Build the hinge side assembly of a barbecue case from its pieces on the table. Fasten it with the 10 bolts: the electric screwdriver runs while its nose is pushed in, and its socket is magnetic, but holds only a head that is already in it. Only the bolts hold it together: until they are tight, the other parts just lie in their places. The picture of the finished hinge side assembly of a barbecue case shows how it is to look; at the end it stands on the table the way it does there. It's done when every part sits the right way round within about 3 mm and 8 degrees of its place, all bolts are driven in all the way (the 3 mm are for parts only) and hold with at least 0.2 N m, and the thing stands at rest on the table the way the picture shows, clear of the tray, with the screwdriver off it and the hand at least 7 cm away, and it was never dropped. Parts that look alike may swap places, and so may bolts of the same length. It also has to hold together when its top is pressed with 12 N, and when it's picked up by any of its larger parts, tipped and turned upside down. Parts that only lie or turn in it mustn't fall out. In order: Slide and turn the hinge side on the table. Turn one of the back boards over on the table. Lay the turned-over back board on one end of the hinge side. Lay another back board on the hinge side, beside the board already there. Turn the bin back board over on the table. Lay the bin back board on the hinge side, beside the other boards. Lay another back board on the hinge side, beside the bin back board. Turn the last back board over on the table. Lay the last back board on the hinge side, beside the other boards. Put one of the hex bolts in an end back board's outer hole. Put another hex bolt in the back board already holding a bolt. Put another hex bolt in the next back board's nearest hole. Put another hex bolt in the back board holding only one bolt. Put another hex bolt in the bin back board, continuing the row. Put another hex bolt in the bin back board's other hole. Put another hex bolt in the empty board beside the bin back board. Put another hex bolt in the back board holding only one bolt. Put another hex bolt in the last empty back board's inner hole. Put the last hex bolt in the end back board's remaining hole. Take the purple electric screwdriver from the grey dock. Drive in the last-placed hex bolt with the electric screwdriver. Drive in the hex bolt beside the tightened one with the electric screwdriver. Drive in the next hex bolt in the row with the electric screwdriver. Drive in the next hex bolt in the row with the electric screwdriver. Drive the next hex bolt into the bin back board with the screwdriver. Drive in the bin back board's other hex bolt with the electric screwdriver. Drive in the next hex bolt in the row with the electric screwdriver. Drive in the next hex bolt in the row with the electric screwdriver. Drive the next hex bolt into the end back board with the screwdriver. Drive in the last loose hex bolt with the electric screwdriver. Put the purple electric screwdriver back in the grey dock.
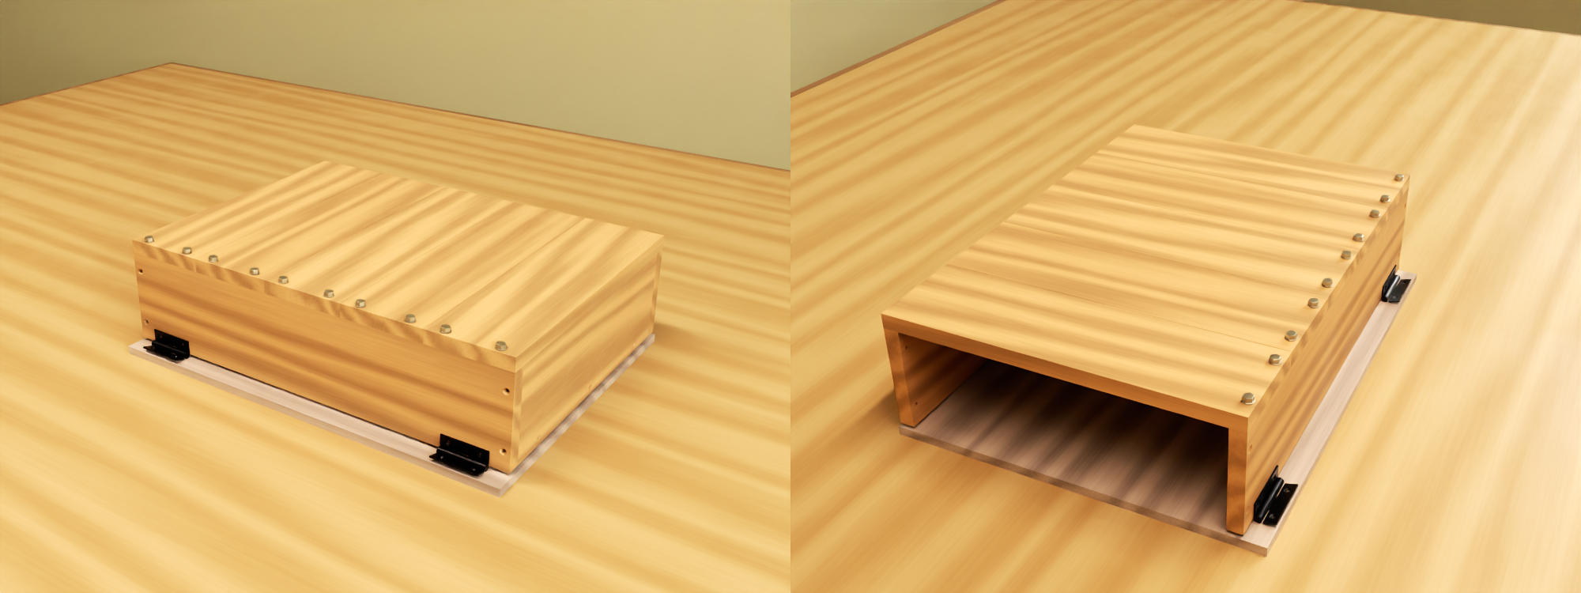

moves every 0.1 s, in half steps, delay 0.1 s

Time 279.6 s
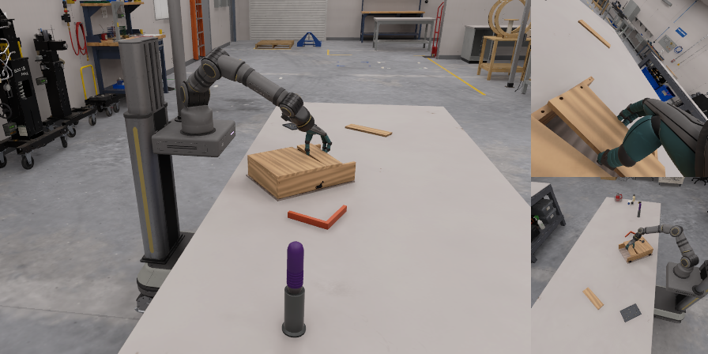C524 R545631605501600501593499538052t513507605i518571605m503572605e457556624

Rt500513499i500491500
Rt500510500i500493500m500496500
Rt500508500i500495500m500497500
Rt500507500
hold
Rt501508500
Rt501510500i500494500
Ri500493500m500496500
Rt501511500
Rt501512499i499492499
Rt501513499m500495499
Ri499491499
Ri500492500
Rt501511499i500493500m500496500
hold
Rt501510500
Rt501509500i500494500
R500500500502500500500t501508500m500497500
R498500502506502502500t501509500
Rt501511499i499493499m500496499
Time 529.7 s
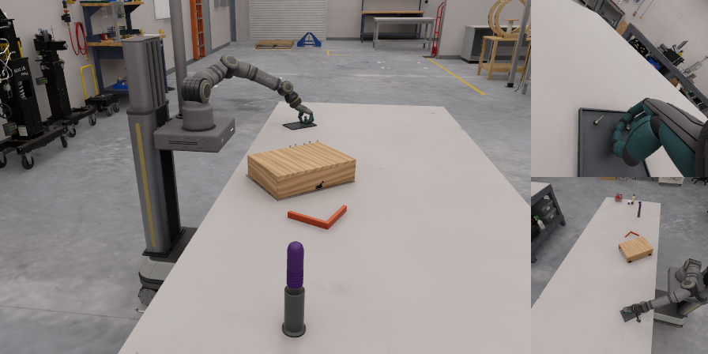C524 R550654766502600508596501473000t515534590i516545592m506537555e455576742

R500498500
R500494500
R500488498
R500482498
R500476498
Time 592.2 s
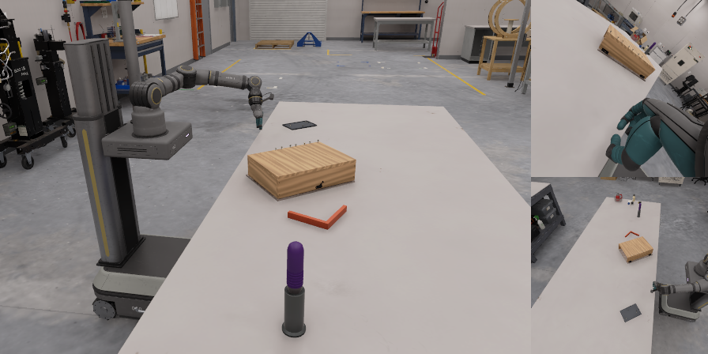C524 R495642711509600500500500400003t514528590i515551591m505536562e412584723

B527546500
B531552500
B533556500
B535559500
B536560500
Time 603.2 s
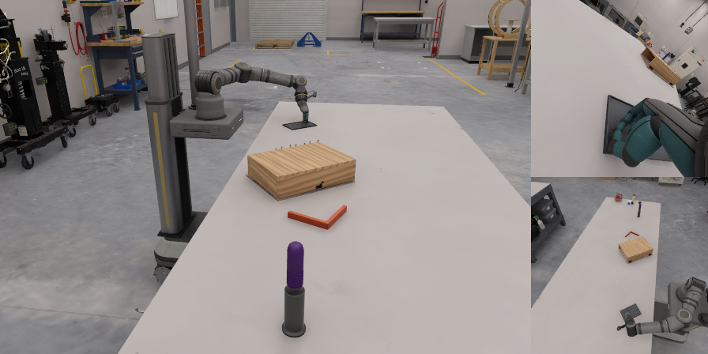C524 R552654774509600500501500400000t515534589i516545591m505537554e469590783

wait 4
Re528432476
hold
R502496504i500498499
R500496500
R500486500
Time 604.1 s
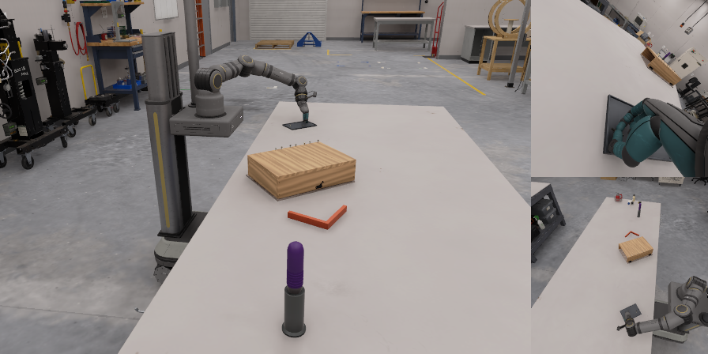C524 R551654774509600500501500400000t515534589i516545591m505537554e472582780

R500480498
R500476498
R500474498
R500480498
R500488498
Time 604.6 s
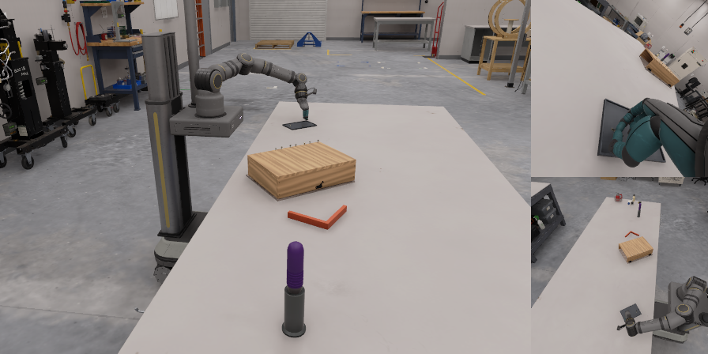C524 R551649774509600500501500400000t515534589i516545591m505537554e471579781

hold
hold
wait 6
Rt500502500
hold
hold
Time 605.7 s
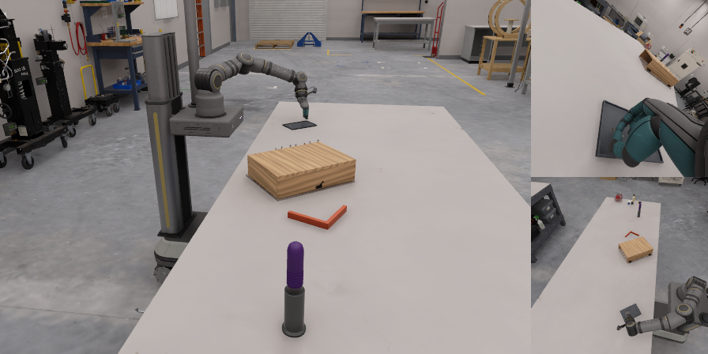C524 R551649774509600500501500400000t515534590i516545591m505537554e471579781

hold
Ri500497498
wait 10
Ri501497498
hold
hold
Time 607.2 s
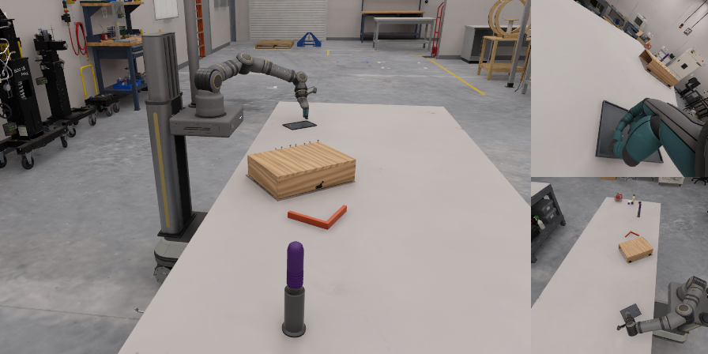C524 R551649774509600500501500400000t515534590i516545591m505537554e471579781

hold
hold
hold
R498498494500498500500
R494496476500492502500i500498499m500500501
R485492449498484502500t500501500
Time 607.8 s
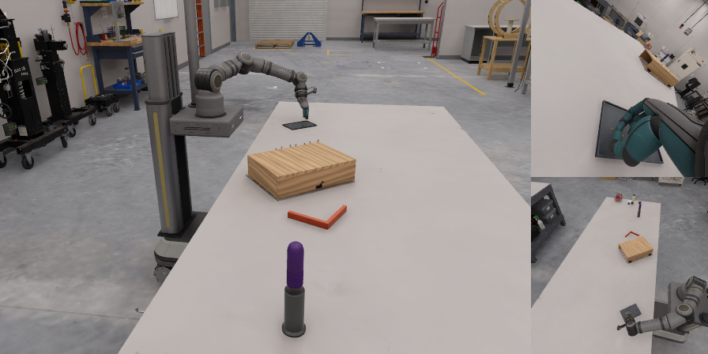C524 R551649774509600500501500400000t515534590i516545591m505537554e471578781

R479486422494474504500m500500502
R474484404492468503500
R471484394492464505500
R469484390492464505500m500500501
R469484388490462505500
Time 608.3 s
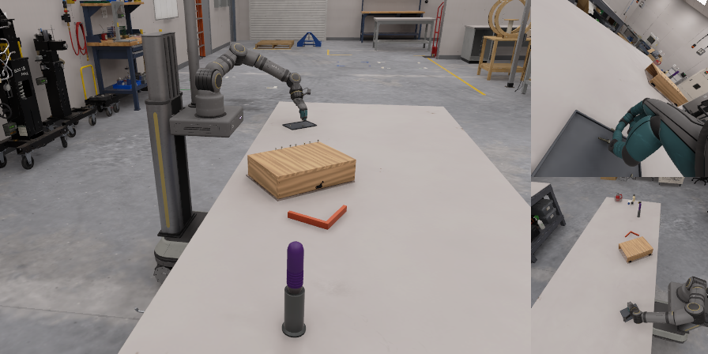C524 R546646755506600498524496403000t515534590i516545591m505537556e463568782

R471484388490462505500m500499501
R471486388490462505500
R471486388490464505500m500500501
R469486388490464505500
R469484388492464505500
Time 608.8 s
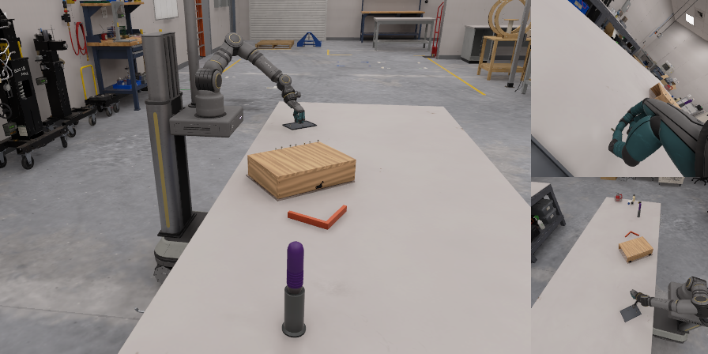C524 R539643730503600492551491415000t515534590i516545591m505537557e459556778

R469482388492462505500
R469482388492462505500
R471484388490464503500
R471486386490464503500
R471486386492464505500
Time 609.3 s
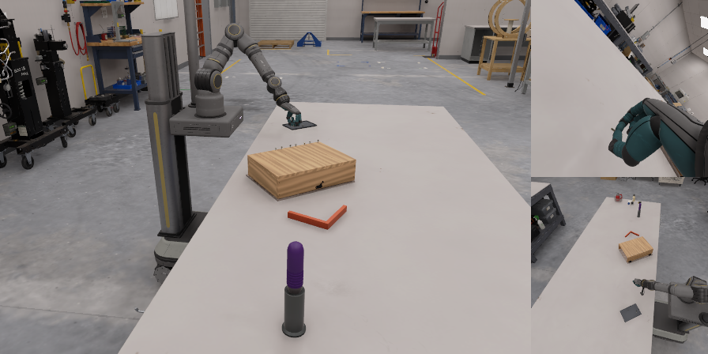C524 R531639705503599485574488434000t515534590i516545591m505537557e463544765

R471484386492462505500
R471482388492462505500
R471482390492462503500
R471484390492464503500e505476392
R469484388492464505500e506490404
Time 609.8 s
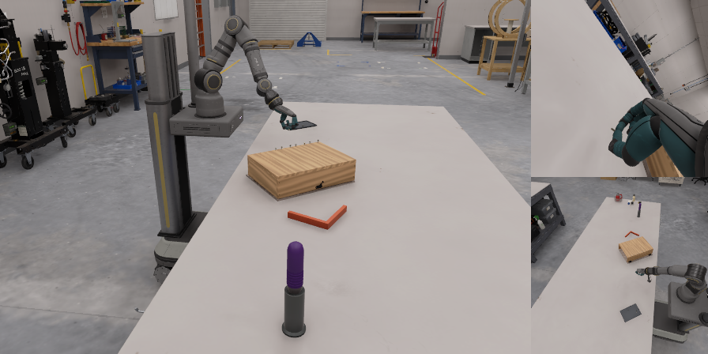C524 R524636680504598480591488460000t515535590i516545591m505537557e467534742

R469484388492462505500
R467484388492462505500
R467486388492462505500e532524432
R467486386492464505500
R467486388492462505500
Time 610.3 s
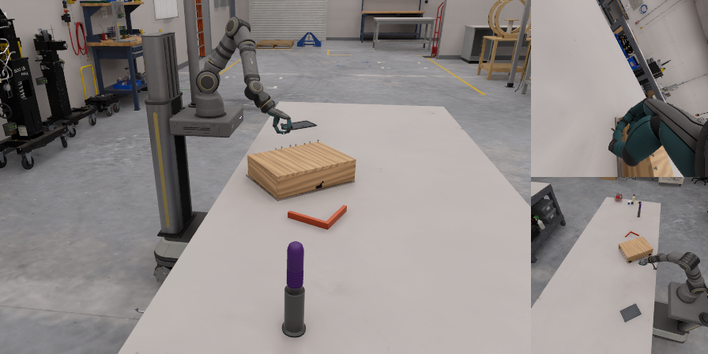C524 R517632655507596475599490489000t515535590i516545591m505537557e470535722

R467484386492462505500
R467484388490462505500
R467484388490464505500
R469484390490464505500
R469486392492464505500
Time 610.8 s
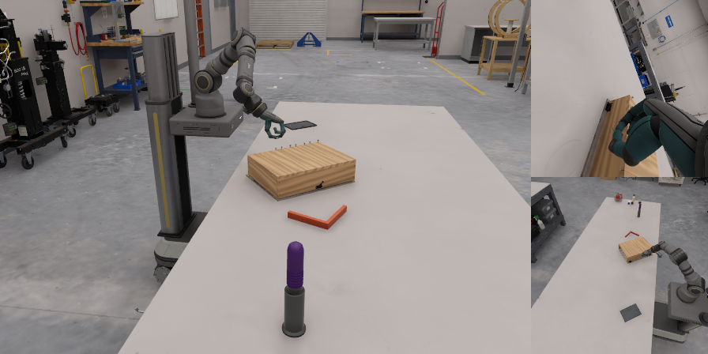C524 R509628629511595471598494519000t515535590i516545591m505537557e476545704

R470490400492466503500
R474492410492470503500
R479496424492474501500
R484500437494478502500
R489512457496486502500
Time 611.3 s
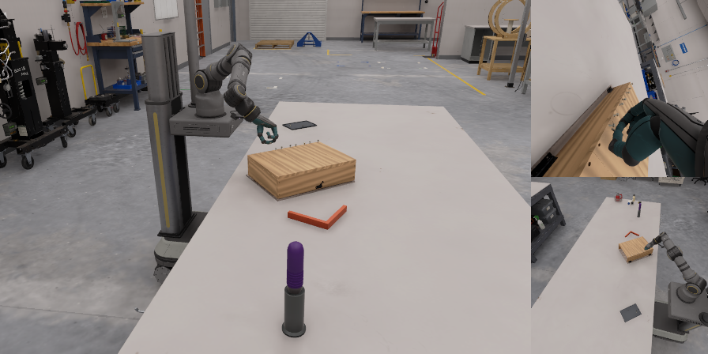C524 R503627608515594469590499543000t515535590i516544591m505537557e473559685

R495522478
R501518492498498500500i500499500
hold
R500500500t501501500
hold
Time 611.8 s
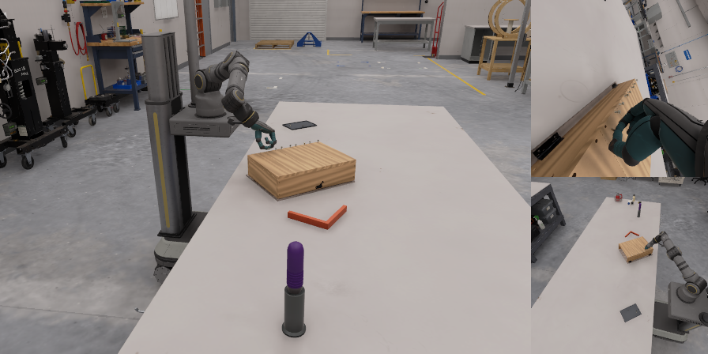C524 R502630604516593468588500547000t515535590i516544591m505537557e470565679

hold
hold
hold
hold
hold
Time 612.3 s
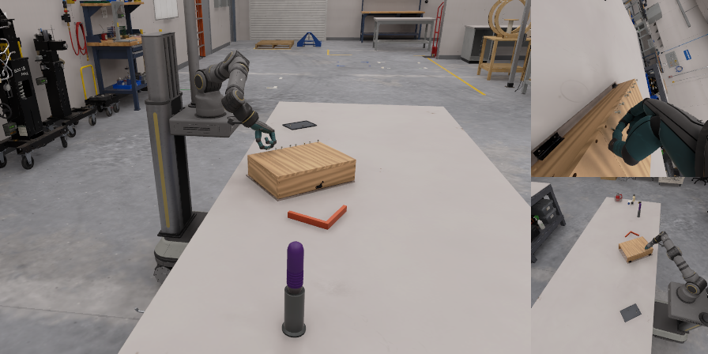C524 R502630604516593468588500547000t516535590i516544591m505537557e470565679

hold
Rt499501499
hold
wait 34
R502490498502504500500
R500500500500500500500
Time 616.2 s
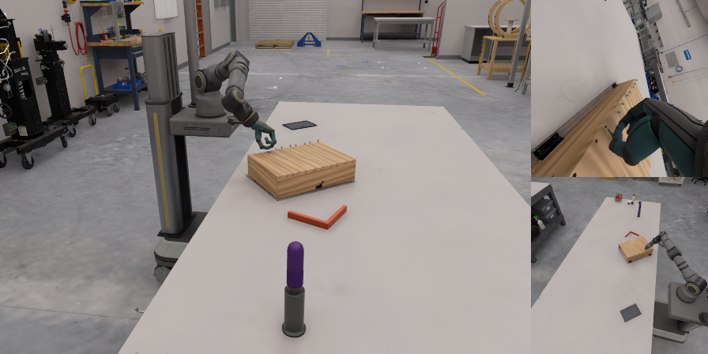C524 R502630604516593468588500547000t515535590i516544591m505537557e470565679

hold
R500506502
hold
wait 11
R502498502m500500501
R507488512504500502500t500499500i500501500
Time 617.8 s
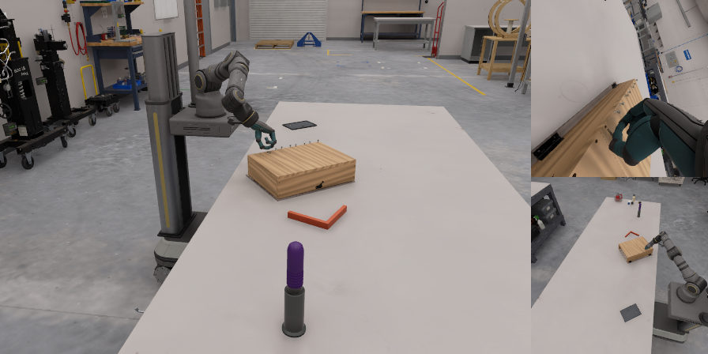C524 R502630604516593468588500547000t515535590i516544591m505537557e470565679

R516476525510500505500t500495501i499505501m500499503
R531472544517500509500t500492501i499507501m500499503
R544474561521500511500m500499503
R551478571525500514500m500500502
R553480574527498516500
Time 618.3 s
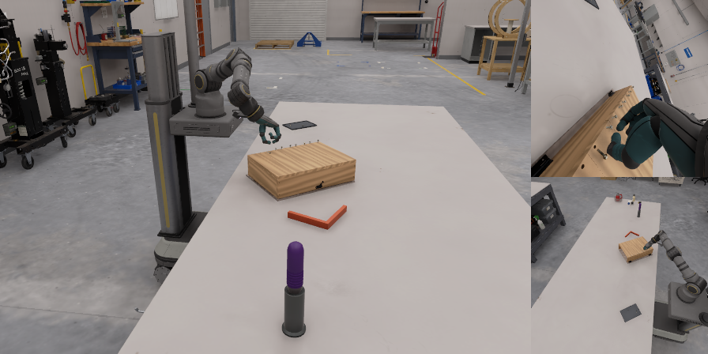C524 R506626611512596477588500547001t515529591i515550592m505536561e473562682

R550482567527498514500m500501501
R546484561523498514500
R539486553519500511500
R531488544517500509500
R520492527
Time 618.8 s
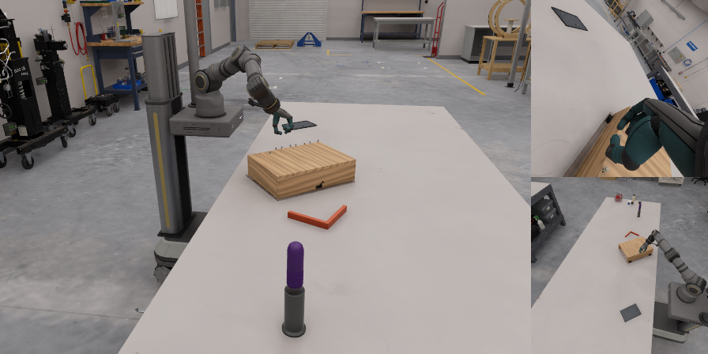C524 R517622626502600495588501548004t515527591i515551592m505536562e477561687

R509496513
hold
hold
hold
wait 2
B500492500
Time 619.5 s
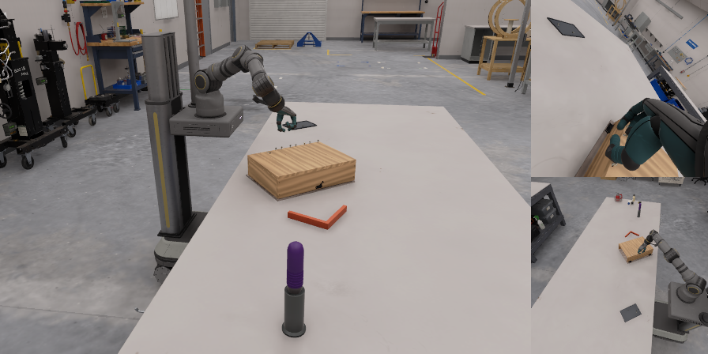C524 R519621630500600500588500548004t515527591i515551592m505537562e478561688

B500479500
B500463500
B500451500
B500444500
B500444500
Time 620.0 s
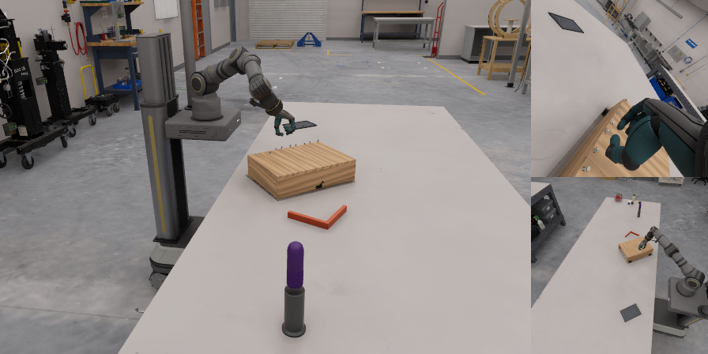C524 R517621614500600500588500548004t515527591i515551592m505537562e476561675

B499449500
B499460501
B500475501
hold
hold
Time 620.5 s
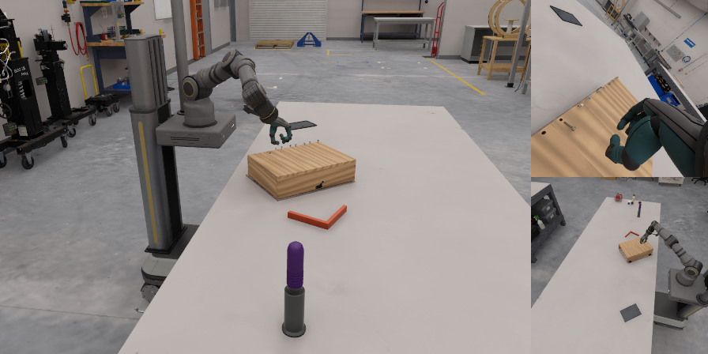C524 R513621593500600500588500548004t515527591i515551592m505537562e472561653

hold
hold
hold
hold
hold
hold
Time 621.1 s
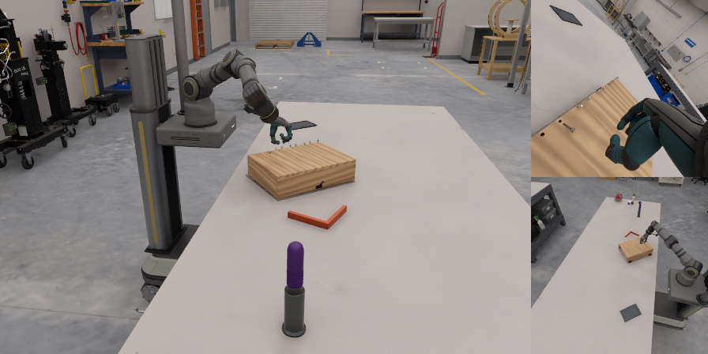C524 R513621594500600500588500548004t515527591i515551592m505537562e472561652

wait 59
R492500505502498502500
R479502513506498502500
R467512520508496505500
R460522523510496507500
R465530522510496507500
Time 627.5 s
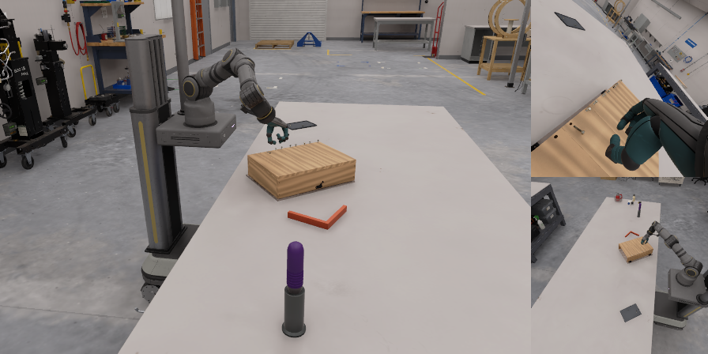C524 R509622597498600503587500549004t515527591i515551592m505537562e472560653

R471530518508496505500
R483522511
R492512505
hold
hold
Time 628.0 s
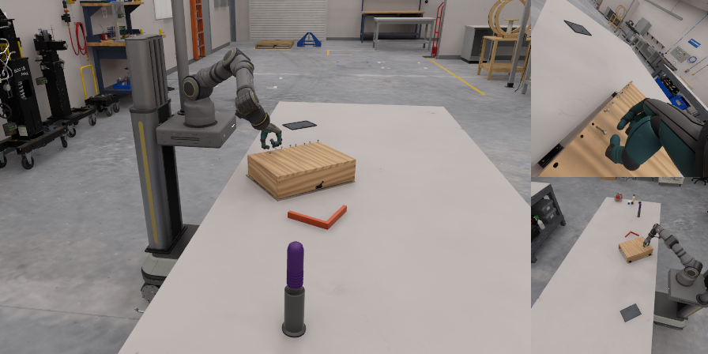C524 R504627600496600507586500551004t515527591i515551592m505537562e472560654

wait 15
R500504504
R495514514500494500500
R493522520502492502500
R493526520502492502500
R495522512
R498514506500498500500
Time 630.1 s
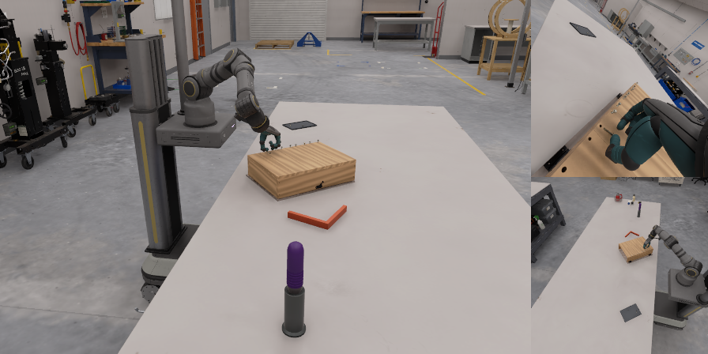C524 R503630603495600508584500554004t515527591i515551592m505537562e473560654

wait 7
R500500500
hold
R500502500
hold
R500502500t500502499i500499499
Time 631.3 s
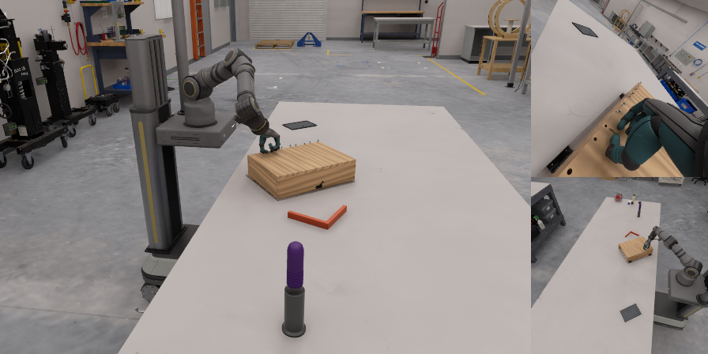C524 R503632603495600508584500555004t515527591i515551592m505537562e473560655

Rt500504498i500497498m500500499
Rt500504498i500496498m500500497
Rt500503499
R500500500i500498500m500500497
Rt500502500m500500497
Ri500499500
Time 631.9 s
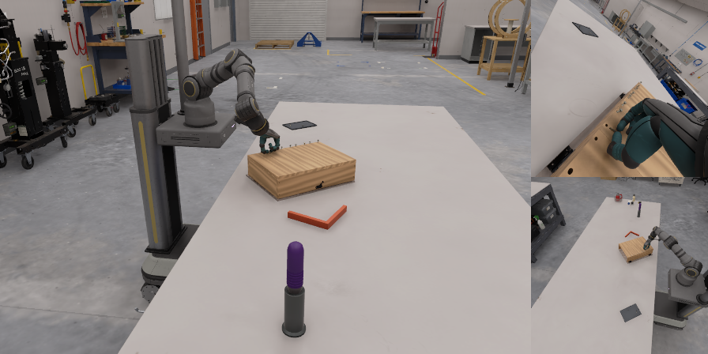C524 R503633603495600508584500555000t515532589i516547590m505537558e473561655

Rt500502500i500498500m500500497
hold
Rt500502500i500498500m500500498
R502500500m500501498
Rt500502499m500501499
R500502500t500502499i500498499
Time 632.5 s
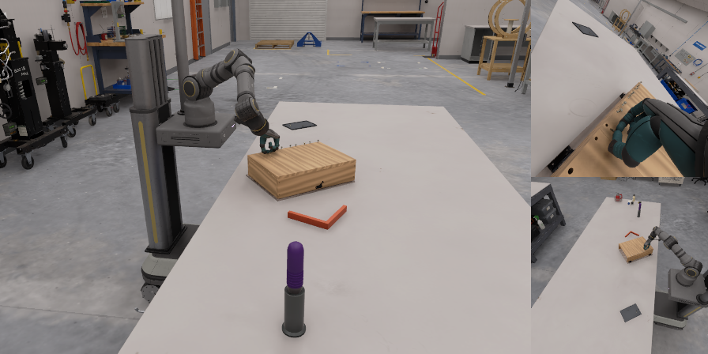C524 R503633603495600508584500555000t515534589i516545590m505537555e473561655

hold
R500502500
hold
R500502500
R500502500
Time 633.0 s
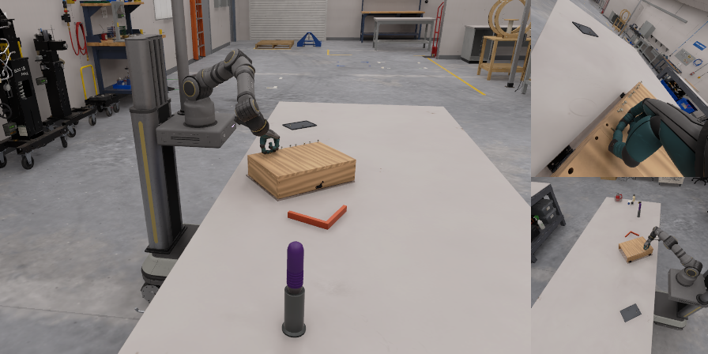C524 R503633603495600508584500555000t515534589i516545590m505538554e473561654

hold
hold
hold
Ri500499500
hold
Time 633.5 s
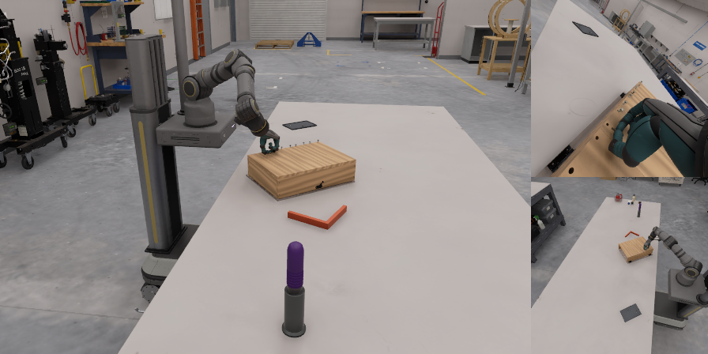C524 R503633603495600508584500555000t515534589i516544590m505538554e474561654

hold
Rt500502500
hold
hold
Ri500498499
